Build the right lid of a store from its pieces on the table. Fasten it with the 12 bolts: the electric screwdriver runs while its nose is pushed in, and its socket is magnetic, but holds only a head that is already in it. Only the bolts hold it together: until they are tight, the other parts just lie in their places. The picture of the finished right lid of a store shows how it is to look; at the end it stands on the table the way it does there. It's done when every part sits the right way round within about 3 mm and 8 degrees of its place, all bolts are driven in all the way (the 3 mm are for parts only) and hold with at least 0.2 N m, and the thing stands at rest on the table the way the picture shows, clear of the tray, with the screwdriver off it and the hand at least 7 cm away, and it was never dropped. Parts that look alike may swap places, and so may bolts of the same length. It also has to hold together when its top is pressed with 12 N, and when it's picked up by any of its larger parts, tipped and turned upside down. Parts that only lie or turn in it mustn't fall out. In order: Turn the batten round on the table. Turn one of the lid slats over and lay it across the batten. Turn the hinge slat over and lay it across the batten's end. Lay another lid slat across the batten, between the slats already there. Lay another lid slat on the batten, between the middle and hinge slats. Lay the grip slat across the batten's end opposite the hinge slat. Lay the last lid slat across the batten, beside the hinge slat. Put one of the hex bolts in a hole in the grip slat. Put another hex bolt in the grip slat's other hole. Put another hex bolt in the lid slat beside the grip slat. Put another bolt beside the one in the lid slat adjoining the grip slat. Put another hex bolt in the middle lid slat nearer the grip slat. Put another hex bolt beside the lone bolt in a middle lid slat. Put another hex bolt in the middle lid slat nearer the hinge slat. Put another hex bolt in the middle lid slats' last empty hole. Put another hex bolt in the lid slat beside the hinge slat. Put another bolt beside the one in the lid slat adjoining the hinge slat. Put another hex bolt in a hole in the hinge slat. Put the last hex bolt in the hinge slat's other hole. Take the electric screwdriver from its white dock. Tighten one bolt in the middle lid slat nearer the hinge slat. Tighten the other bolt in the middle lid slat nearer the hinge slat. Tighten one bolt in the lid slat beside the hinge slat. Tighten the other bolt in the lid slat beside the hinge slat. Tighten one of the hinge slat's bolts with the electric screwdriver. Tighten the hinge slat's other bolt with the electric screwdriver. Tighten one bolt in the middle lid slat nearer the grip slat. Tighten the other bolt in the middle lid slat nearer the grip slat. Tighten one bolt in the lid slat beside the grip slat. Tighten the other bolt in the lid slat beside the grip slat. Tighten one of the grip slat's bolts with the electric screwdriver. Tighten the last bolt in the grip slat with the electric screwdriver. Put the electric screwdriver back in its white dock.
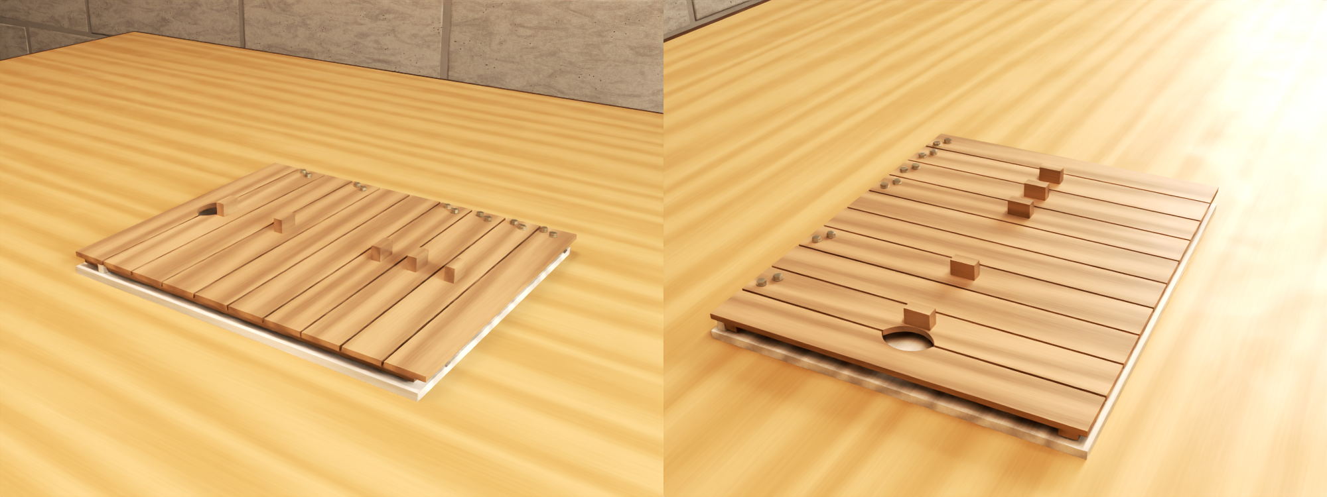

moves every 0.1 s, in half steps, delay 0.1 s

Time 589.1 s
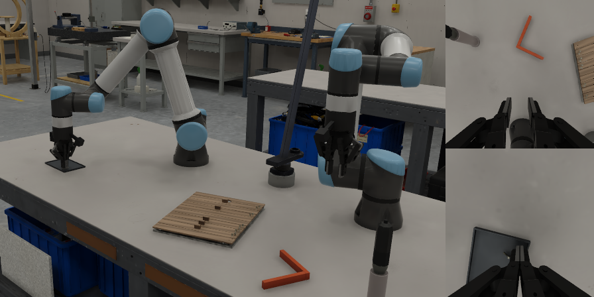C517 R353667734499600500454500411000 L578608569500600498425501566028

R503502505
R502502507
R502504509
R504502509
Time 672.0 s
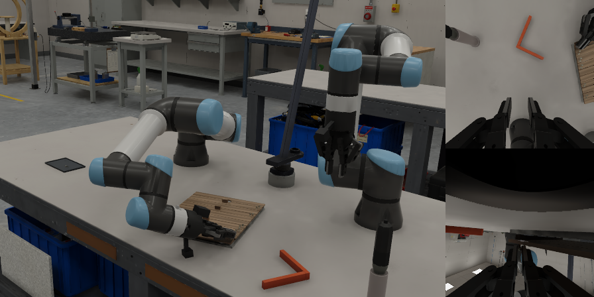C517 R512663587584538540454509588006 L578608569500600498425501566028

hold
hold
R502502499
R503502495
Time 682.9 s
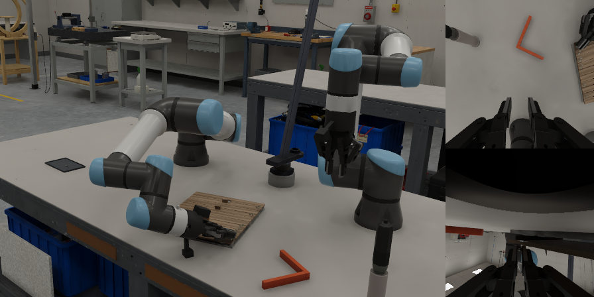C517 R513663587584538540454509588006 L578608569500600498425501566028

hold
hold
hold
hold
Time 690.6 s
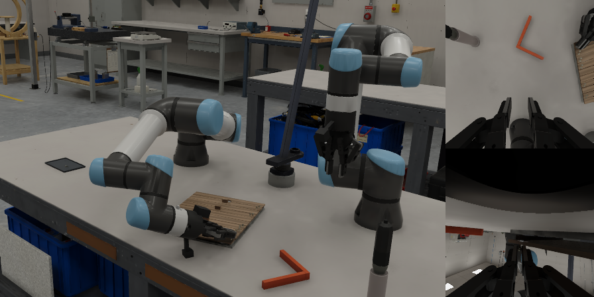C517 R513663587584538540454509588006 L578608569500600498425501566028

hold
hold
hold
hold
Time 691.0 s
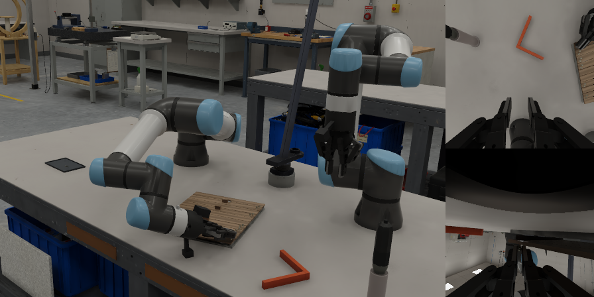C517 R513663587584538540454509588006 L578608569500600498425501566028

hold
hold
hold
hold
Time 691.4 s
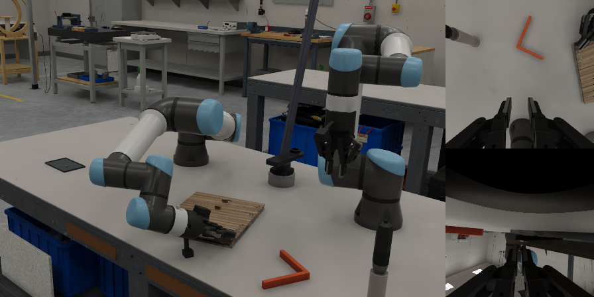C517 R513663587584538540454509588006 L578608569500600498425501566028

hold
hold
hold
hold
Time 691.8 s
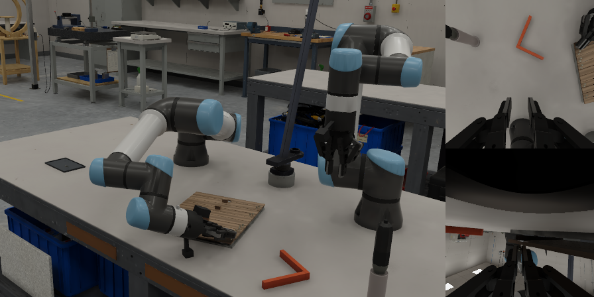C517 R513663587584538540454509588006 L578608569500600498425501566028

hold
hold
hold
hold
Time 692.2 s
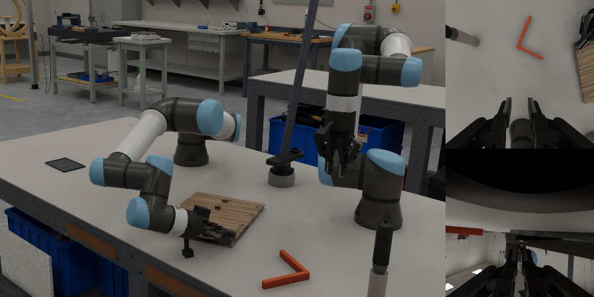C517 R513663587584538540454509588006 L578608569500600498425501566028

hold
hold
hold
hold
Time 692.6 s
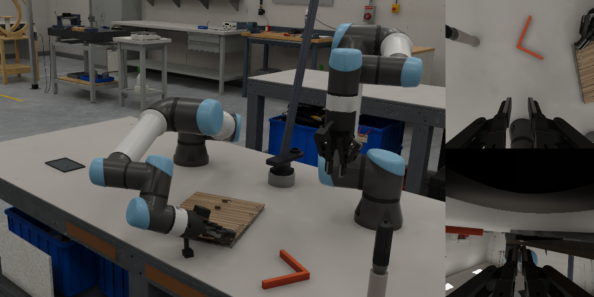C517 R513663587584538540454509588006 L578608569500600498425501566028

hold
hold
hold
hold
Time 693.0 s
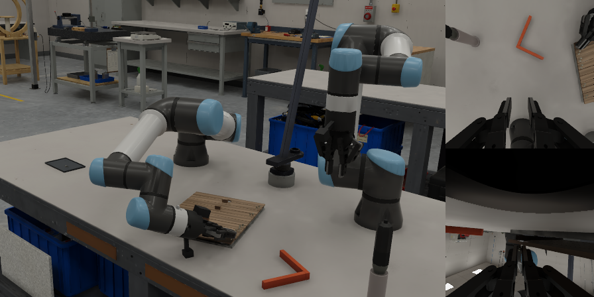C517 R513663587584538540454509588006 L578608569500600498425501566028

hold
hold
hold
hold
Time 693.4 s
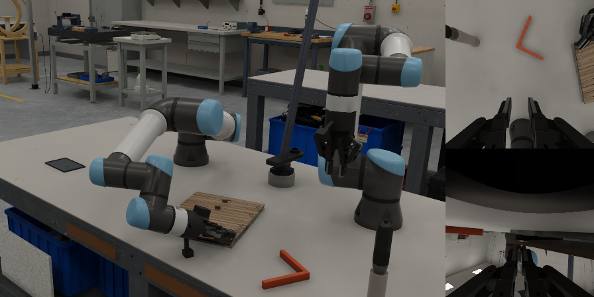C517 R513663587584538540454509588006 L578608569500600498425501566028

hold
hold
hold
hold
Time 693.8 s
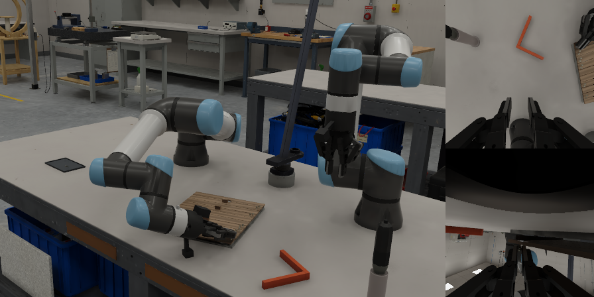C517 R513663587584538540454509588006 L578608569500600498425501566028

hold
hold
hold
hold
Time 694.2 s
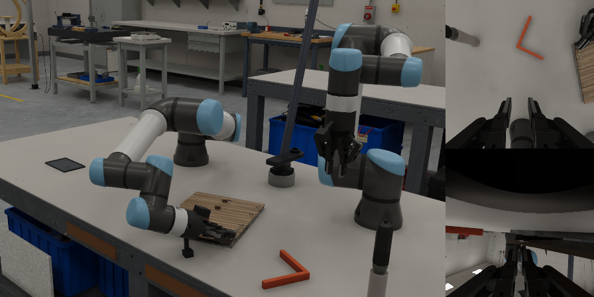C517 R513663587584538540454509588006 L578608569500600498425501566028

hold
hold
hold
hold
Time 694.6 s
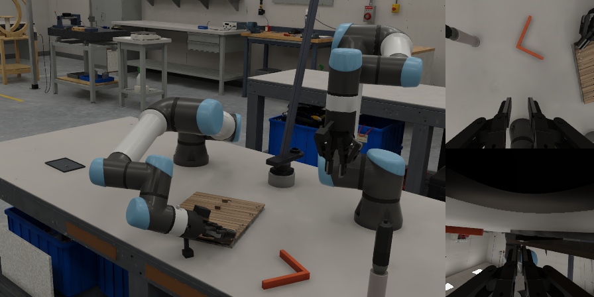C517 R513663587584538540454509588006 L578608569500600498425501566028

hold
hold
hold
hold
